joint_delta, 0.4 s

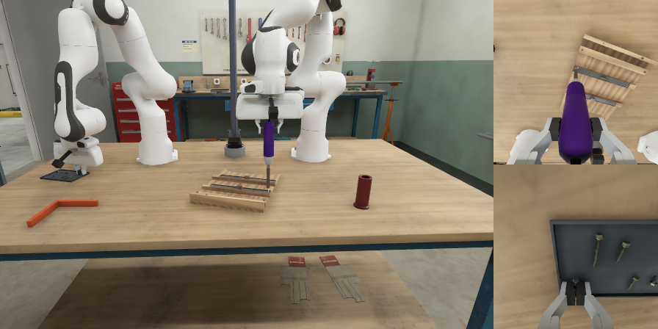R joints -27 20 -13 160 68 4 90, 234 -617 776, -2 0 -100, -29 -96 1, 2. L joints -5 -3 37 137 2 45 30, 478 108 992, 0 1 -100, 0 -100 -1, 33. Camera 1343 5 1186, -94 4 -33, 4 100 0

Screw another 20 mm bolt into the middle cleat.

R616437369537326537637498 L500510500504492488506467
